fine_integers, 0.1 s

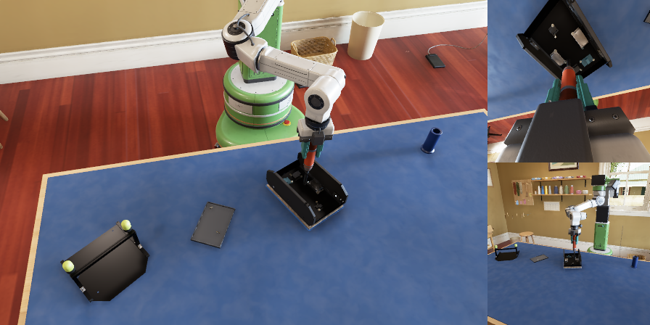R 907 -69 936, 0 0 -100, -9 -100 0, 30. Base. Camera 1664 -425 1819, -65 13 -75, 19 98 0
90729,-6859,93637,31362,-1472,-74,3012,0,0,0

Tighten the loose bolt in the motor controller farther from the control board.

90792,-6817,93388,31357,-1467,-73,0,-14,23,0
